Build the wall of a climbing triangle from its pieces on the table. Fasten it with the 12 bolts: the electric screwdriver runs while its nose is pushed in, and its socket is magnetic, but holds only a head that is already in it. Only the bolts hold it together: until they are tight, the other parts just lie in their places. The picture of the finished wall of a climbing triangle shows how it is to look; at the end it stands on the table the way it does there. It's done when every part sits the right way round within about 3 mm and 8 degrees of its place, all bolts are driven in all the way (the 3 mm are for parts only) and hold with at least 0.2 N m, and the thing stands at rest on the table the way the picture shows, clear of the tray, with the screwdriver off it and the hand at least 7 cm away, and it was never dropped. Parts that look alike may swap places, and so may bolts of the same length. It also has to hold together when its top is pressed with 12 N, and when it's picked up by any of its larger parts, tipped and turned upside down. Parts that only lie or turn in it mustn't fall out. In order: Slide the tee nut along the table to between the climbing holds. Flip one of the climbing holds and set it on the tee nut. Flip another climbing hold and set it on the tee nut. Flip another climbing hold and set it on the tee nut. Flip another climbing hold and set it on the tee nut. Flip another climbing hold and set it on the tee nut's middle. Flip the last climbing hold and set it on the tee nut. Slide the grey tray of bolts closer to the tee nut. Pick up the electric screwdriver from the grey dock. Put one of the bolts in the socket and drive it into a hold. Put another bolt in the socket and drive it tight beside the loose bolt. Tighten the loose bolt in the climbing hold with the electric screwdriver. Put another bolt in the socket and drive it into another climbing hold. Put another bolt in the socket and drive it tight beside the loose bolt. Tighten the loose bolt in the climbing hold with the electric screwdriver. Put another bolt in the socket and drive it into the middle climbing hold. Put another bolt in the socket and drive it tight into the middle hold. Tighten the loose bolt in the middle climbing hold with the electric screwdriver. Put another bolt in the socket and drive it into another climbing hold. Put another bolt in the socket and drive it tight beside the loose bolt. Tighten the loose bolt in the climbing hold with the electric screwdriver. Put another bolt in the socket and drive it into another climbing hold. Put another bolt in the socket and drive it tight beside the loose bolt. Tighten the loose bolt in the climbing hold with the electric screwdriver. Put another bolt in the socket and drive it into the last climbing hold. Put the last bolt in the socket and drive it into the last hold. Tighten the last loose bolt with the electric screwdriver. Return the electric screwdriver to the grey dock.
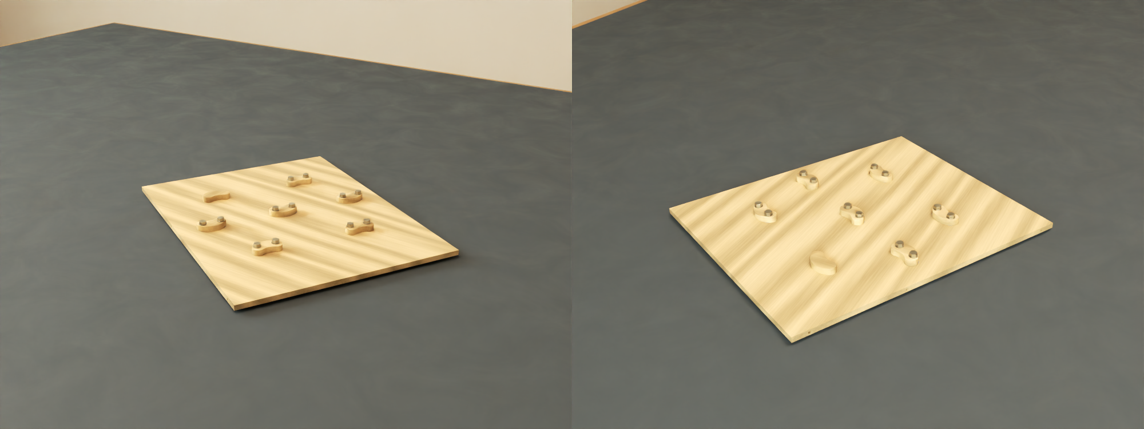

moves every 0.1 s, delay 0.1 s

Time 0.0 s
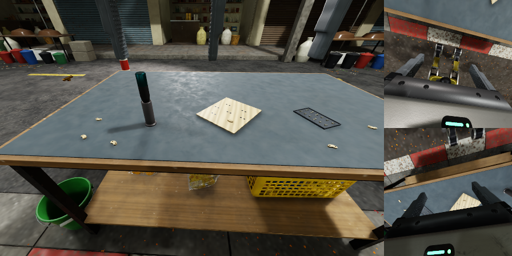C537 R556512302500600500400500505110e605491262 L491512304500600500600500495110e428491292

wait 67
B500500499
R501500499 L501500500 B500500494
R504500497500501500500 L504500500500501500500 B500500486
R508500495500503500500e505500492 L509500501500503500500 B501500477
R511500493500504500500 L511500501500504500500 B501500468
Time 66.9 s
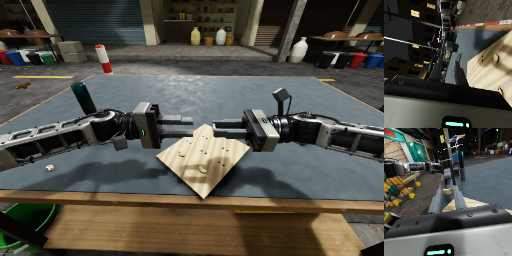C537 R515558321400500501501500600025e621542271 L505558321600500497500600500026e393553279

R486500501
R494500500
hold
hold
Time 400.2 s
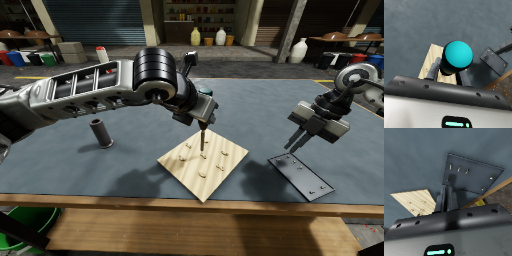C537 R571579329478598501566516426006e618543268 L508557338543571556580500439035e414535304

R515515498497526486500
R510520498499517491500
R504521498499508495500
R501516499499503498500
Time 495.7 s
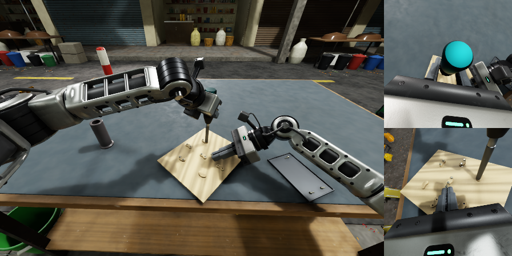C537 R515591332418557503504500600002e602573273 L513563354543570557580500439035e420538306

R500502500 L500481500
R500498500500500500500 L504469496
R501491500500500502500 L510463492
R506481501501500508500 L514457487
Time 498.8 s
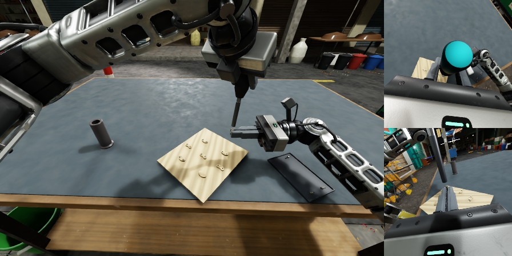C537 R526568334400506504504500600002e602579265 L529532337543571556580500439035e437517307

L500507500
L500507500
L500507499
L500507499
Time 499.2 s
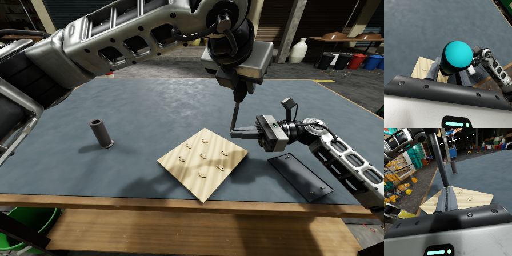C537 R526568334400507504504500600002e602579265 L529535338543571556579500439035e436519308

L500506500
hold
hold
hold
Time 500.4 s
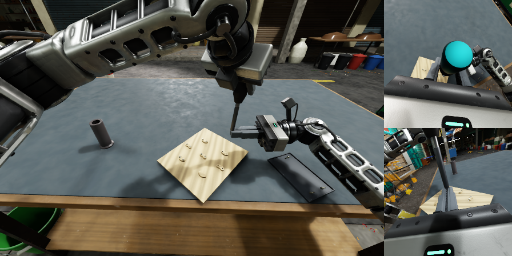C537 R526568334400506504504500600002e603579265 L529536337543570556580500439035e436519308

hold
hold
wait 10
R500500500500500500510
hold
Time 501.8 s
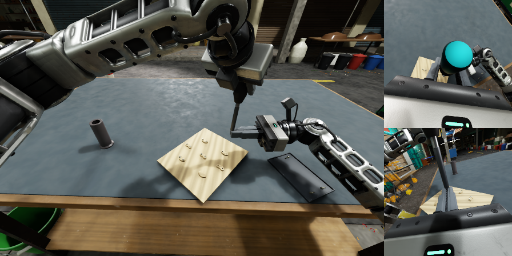C537 R526568334400506504504500600002e602579265 L529536337543571556580500439035e436519308

hold
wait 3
L500498500
L500494500
L500490499
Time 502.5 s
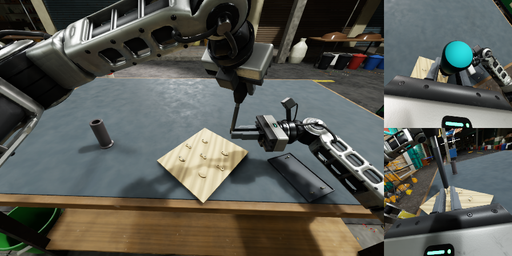C537 R526568334400506504504500600012e602579265 L529536337543571556580500439035e436519308

L500486499
R502500499 L500487500
R506499499 L500491500
R512498499500500499500 L499498499
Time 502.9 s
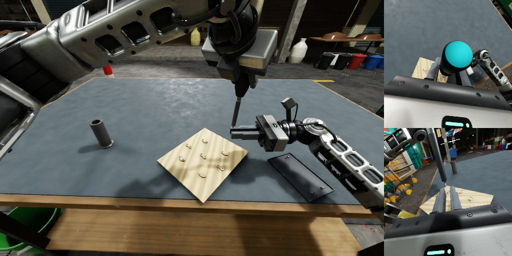C537 R526568334400506504504500600012e603579265 L529531337543571556579500439035e437516307

R520497497500500498500 L498505496
R528499493501500492500 L496512492e496509502
R533504485502499481500 L495520486
R534509479503498471500 L493527481
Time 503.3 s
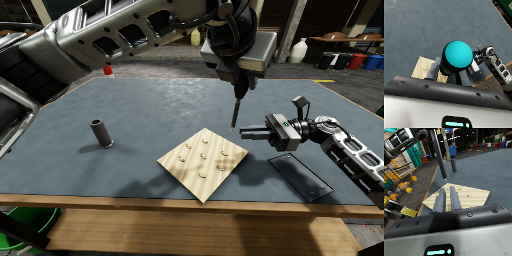C537 R534567333401511504504499600012e607576262 L528533336543571556579500439035e436518307

R534513476504498466500 L491531478
R534514476504498465500 L491532479
R535514476503497465500 L492531483
R536513477502496466500 L494529489
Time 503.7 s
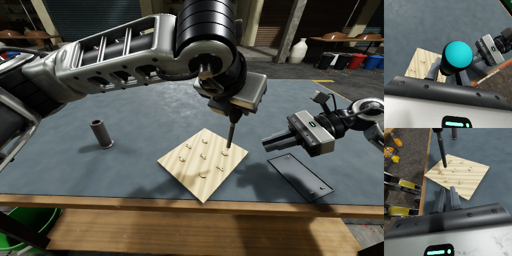C537 R549572323416555503499493600012e619561256 L525546327543570556580500439035e432524308

R537513477501495466500 L497524495
R538512476501495465500 L499517498
R538510475501495465500 L500511499
R536511476500495467500 L500506500
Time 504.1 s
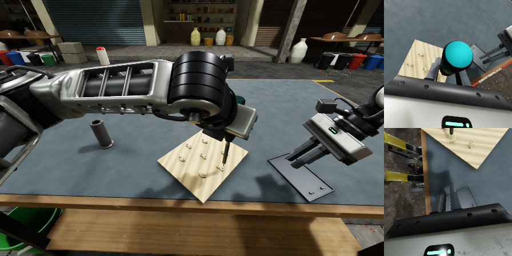C537 R565578313454589502489493599012e623551252 L523557324543570556580500439035e430530308

R532514479499495470500
R525518484499495476500
R514521492499497487500
R505522497499499495500
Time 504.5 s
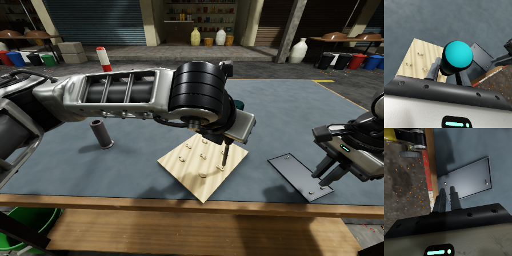C537 R579584305496600500480499598012e625547250 L523558324543571556580500439035e430531308

R501517499
R500510500
hold
hold
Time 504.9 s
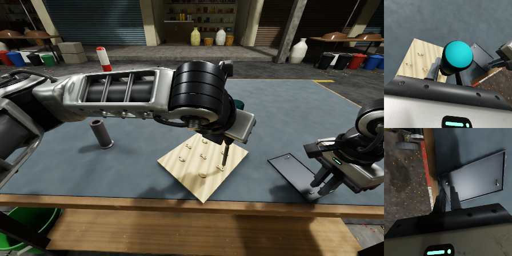C537 R580591304500600499479501598012e625549249 L523558324543571556580500439035e430531308

hold
hold
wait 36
R497500499
R495501499
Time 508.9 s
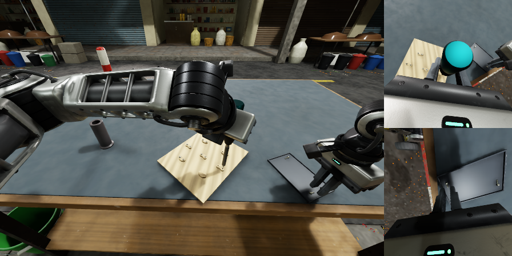C537 R580591304500600499479501598012e625549249 L523558324543571556580500439035e430531308

R494500499
R494500499
R494500499
R494500499
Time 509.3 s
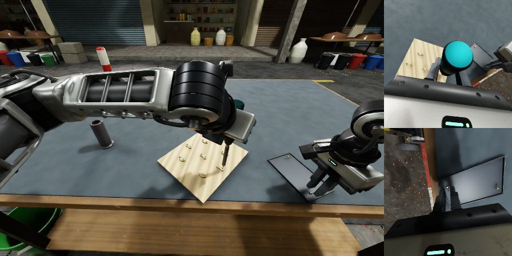C537 R578591304500600499479501598012e624550250 L523558324543571556580500439035e430531308

R494501498
R495502498
R497504499
R499505500
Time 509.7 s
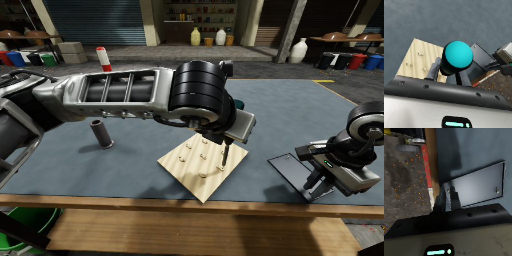C537 R576592303500600499479501598012e624551251 L523558324543571556580500439035e430531308

R500505500
R500505500
hold
R500501500
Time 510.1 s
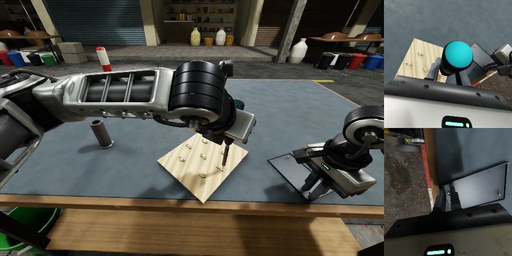C537 R575594303500600499479501598012e624551251 L523558324543571556580500439035e430531308

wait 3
R500501500500500500497
R500501500500500500508
hold
hold
R500501501501500500508
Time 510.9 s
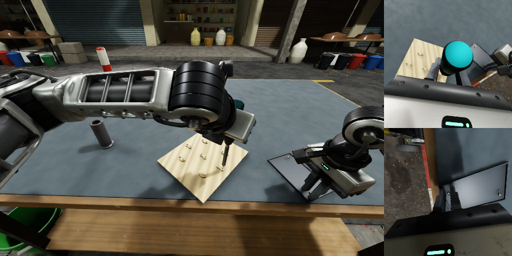C537 R575594303500600499479501598010e624551251 L523558324543571556580500439035e430531308

hold
R500501501501500500508
hold
R500501501500500500508
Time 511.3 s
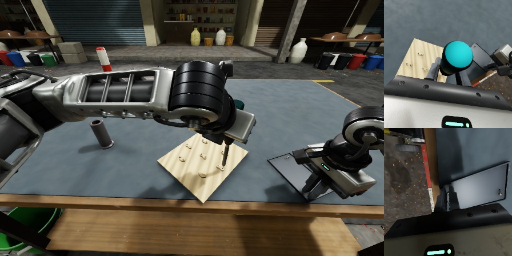C537 R576594303500600499479501598007e624551251 L523558324543571556580500439035e430531308

hold
hold
hold
hold
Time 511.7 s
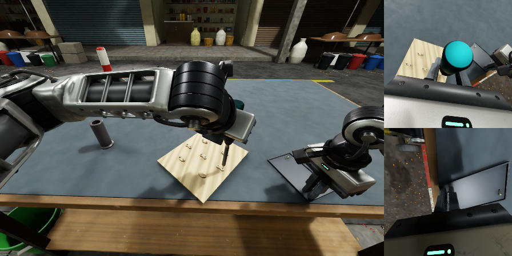C537 R576594303501600499479501598007e624551251 L523558324543571556580500439035e430531308

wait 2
R499500501
R498500504
R496500507
R496499507
R496499506501500500515
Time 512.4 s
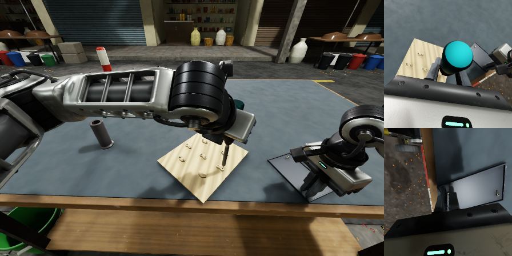C537 R575594304500600499479501598007e623552253 L523558324543571556580500439035e430531308

R498500504501500500505
hold
hold
R500499500
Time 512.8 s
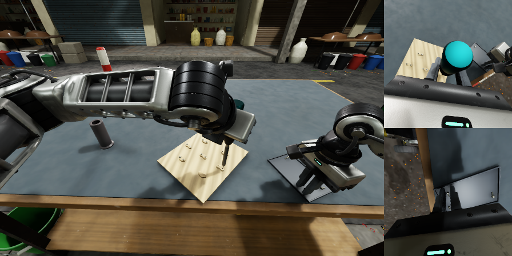C537 R574594306500600500479500598012e622553255 L523558324543571556580500439035e430531308

R501494500
R503491501500500500497
R510493502500500500508
R515497503
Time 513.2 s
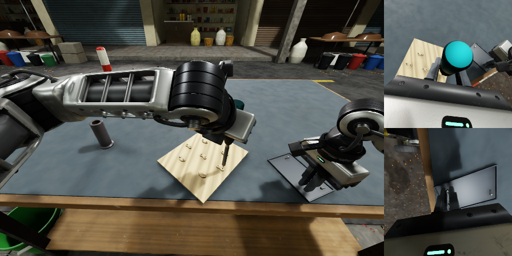C537 R575591307500600500479500598007e622553255 L523558324543571556580500439035e430531308

R511499502500500500497
hold
R500500500500500500505
hold
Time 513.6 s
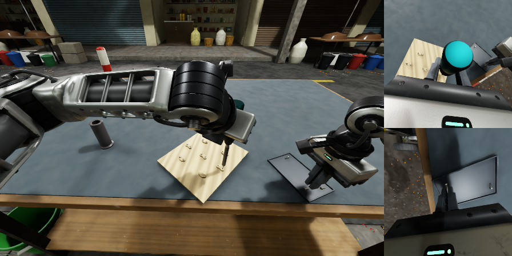C537 R578591307500600500479500598004e623551253 L523558324543571556580500439035e430531308

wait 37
R500501500
R500502499500502500500
R501504499500504500500
R501505499500504500500
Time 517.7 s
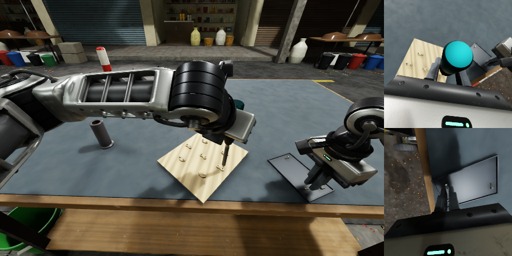C537 R578592307500600500481500598006e623551253 L523558324543571556580500439035e430531308

R501505499500503500500
R500505499500502500500
R500505500
R500505500
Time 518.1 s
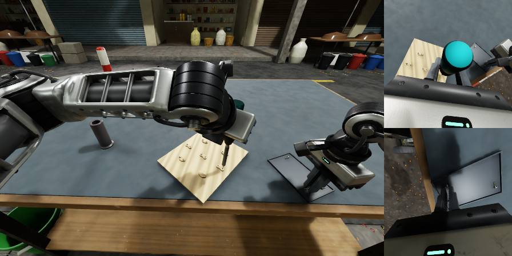C537 R578594307500600500485500599006e623551252 L523558324543571556580500439035e430531308

R500505500
R500505500
R500506500
R500500500
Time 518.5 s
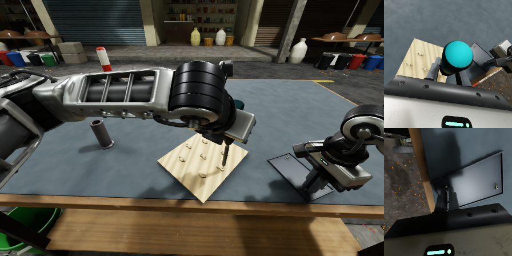C537 R579595307500600500485500599006e623552252 L523558324543570556580500439035e430531308

hold
hold
hold
hold
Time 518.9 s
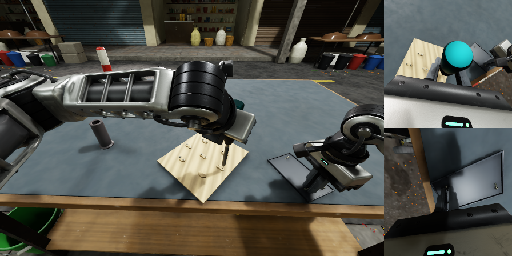C537 R579595307500600500485500599006e623552252 L523558324543571556580500439035e430531308

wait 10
R501500500500500500497
L500501500
L500503500
L499505500
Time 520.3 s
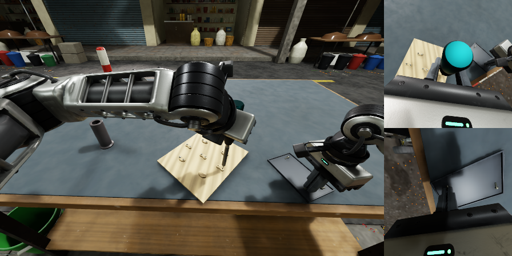C537 R579595307500600500485500599002e623552252 L523559324543571556580500439035e430531308

L499505500
hold
hold
hold
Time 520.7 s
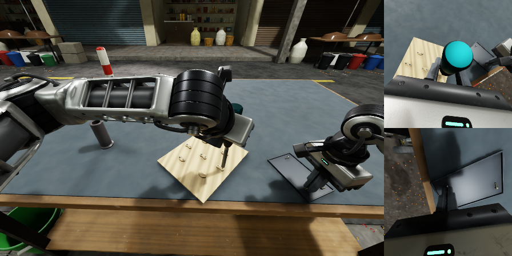C537 R579595307500600500485500599002e623552252 L523561324543571556580500439035e430532308

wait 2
L500500499
L501500499
L501501499
L501503499
L500504499
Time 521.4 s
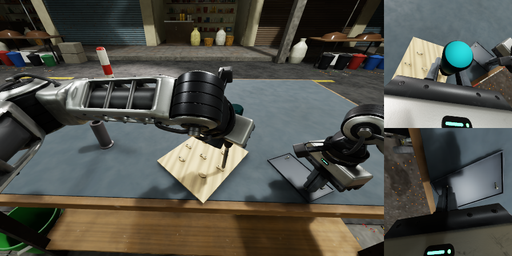C537 R579595307500600500485500599002e623552252 L524561324543571556580500439035e430532308

hold
hold
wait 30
R499498500 L500501500
R499495500 L500503500
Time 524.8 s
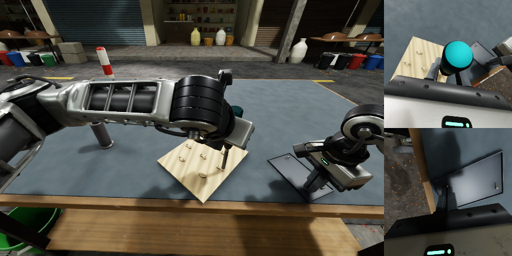C537 R579595307500600500485500599002e623552252 L524562324543570556580500439035e430533308

R497489501499499501500 L500504500
R492483504498499503500 L500505500
R480484510496497508500 L500505500
R467490517494495514500e487506529
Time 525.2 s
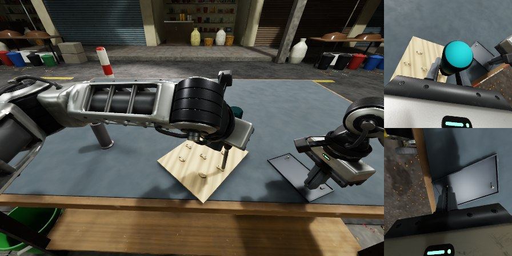C537 R577590308498600498484501599002e623552254 L524562324543570557580500439035e430533308

R458495522492493518500
R456496523492493519500e479509534
R456497522492493520500e479505531
R457496523493494520500
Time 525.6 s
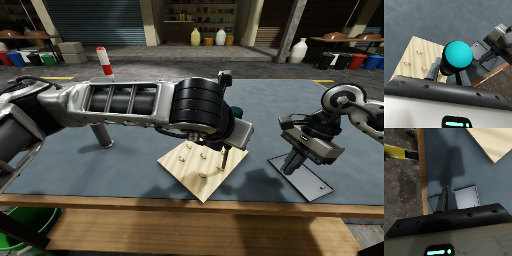C537 R561587316476596486474507596002e615555268 L524562324543570557580500439035e430533308

R456496524494494520500 L500504500
R456496524494494520500
R456496524495494521500
R455495524495495521500 L500504501
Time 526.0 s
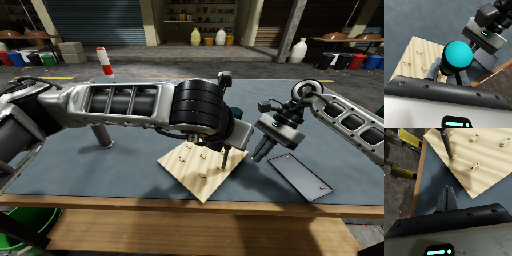C537 R542585326451583473463508592002e604559280 L523563324543570557580500439035e430533308

R456496522495496520500
R457498519496496518500
R464506511498497513500
R473514501499499507500
